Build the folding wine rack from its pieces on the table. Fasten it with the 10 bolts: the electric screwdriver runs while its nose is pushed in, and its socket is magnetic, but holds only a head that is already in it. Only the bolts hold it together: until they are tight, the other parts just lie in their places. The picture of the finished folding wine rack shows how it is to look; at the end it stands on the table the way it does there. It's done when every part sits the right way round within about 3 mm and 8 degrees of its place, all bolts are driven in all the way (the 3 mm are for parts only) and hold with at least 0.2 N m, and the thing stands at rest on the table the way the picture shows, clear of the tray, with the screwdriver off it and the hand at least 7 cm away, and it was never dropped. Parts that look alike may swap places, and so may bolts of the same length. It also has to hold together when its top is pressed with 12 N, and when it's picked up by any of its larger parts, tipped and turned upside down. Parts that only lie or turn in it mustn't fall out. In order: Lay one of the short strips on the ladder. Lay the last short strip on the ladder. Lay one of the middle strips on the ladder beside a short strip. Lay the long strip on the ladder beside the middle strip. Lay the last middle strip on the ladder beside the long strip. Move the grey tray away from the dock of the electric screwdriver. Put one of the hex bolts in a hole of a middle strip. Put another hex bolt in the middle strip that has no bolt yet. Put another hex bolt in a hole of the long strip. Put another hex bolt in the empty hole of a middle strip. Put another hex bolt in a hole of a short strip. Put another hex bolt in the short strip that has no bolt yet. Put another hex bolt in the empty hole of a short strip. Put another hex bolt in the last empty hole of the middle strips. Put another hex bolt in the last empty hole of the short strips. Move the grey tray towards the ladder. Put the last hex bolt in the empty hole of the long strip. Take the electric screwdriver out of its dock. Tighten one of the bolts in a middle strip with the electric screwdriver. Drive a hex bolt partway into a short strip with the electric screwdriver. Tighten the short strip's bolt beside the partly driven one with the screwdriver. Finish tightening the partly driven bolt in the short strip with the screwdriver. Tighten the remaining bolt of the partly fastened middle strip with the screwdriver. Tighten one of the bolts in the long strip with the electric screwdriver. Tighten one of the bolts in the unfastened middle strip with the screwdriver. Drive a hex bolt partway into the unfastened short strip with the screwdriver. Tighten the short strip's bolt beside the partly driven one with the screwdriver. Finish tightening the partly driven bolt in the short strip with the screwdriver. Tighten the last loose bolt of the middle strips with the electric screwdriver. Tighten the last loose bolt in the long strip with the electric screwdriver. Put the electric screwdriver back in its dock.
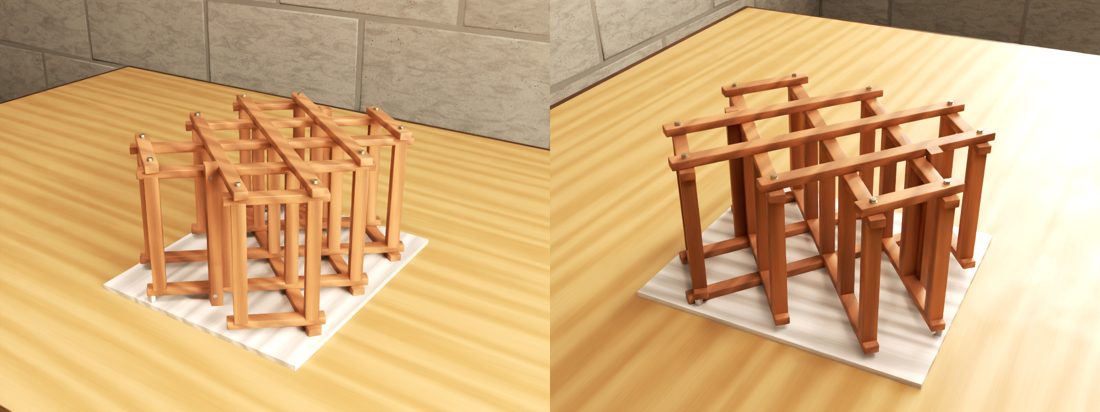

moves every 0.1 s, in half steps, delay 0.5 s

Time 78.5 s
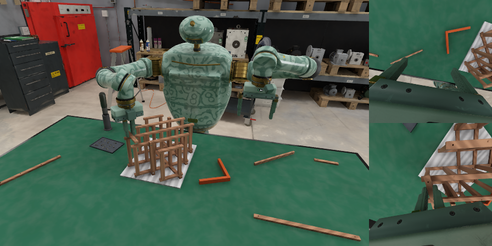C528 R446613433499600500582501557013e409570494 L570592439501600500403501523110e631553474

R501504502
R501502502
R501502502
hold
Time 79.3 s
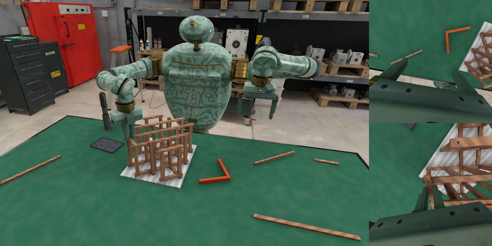C528 R445617432499600500582501557013e409572494 L570592439501600500403501523110e631553474

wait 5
R501502502500500500514
R501502502500500500512
hold
R500498500
hold
hold
hold
hold
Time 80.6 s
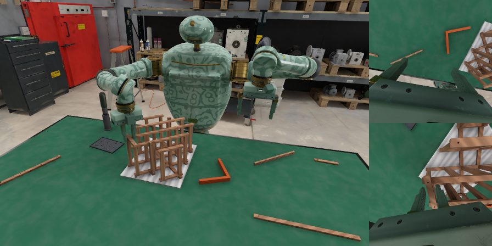C528 R445617432499600500582501557025e409573494 L570592439501600500403501523110e631553474

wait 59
R501490502 L508498497500502500500
R499476504 L519496494500504500500
R494454508 L541492484500510500500
R487438517 L561488475500518500491
R467434534 L576490474500526500500
R448440553 L582494474500530500492
R435450564 L585492476499532498500
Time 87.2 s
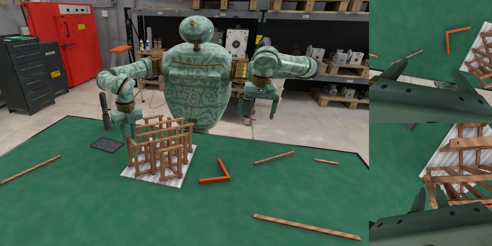C528 R445616432499600500582501557025e409572494 L571592439501600500403501524110e631553475

R429462566 L583490478497534499492
R429472570e446494571 L584492480499536498500
R429476577 L583494484499536498492e516510522
R428482579 L582494491499536498500
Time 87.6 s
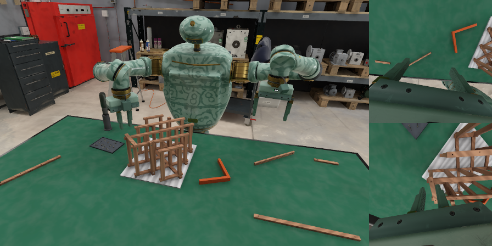C528 R440603438499600500582501557025e406565497 L585590434500600500408500539093e636555479

R428484581 L582494498497536499493
R426494580 L582500500499536498500
R425496572 L578502499499538498492
R429496566 L573502505500538500500
